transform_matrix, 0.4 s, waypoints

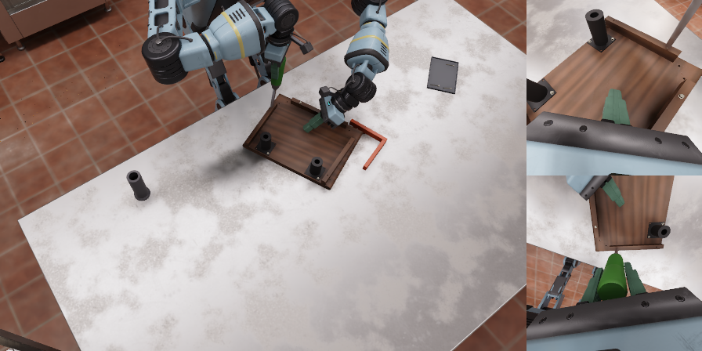R 417 -128 969, -1 0 -100, 57 -82 0, 36. L 543 -93 792, -24 -69 -69, -81 53 -25, 0. Base. Camera 1117 -696 1961, -39 29 -88, 59 81 1
right matrix: 0.821 0.571 -0.006 0.417 0.571 -0.821 -0.004 -0.128 -0.007 -0.001 -1.000 0.969; gripper: 0.036
left matrix: -0.539 -0.809 -0.237 0.543 -0.497 0.532 -0.686 -0.093 0.680 -0.252 -0.688 0.792; gripper: 0.000
base: 0.000 0.000 0.000

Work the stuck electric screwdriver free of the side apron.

right matrix: 0.770 0.637 -0.012 0.419 0.637 -0.771 0.002 -0.128 -0.008 -0.009 -1.000 0.968
left matrix: -0.538 -0.809 -0.238 0.542 -0.517 0.539 -0.665 -0.091 0.666 -0.234 -0.708 0.774
